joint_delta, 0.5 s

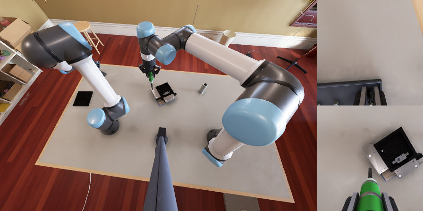R joints 48 16 80 96 91 48, 369 118 295, 3 -1 -100, 0 -100 1, 31. L joints -44 26 110 139 84 22, 586 698 30, 11 -5 -99, 90 -41 12, 8. Camera -100 7 842, 42 5 -91, 12 -99 0

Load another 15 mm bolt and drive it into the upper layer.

R560527430456494560469 L500501500500500500501
